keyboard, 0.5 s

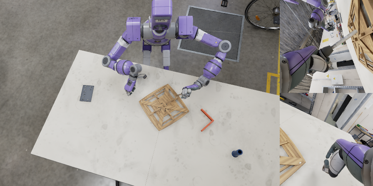R -116 1582 696, 6 100 -6, -60 -1 -80, 0, tips 18 36 106, 18 58 108, 7 44 74, -10 40 66. L 281 1527 607, -30 12 -95, 90 37 -24, 0, tips 35 -63 103, 20 -36 69, 5 -35 68, -9 -33 63. Base. Camera 1689, -3 92 40, 100 3 0

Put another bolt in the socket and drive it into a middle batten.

R> a74 f12 w9 k1 e20 l1 L> r1
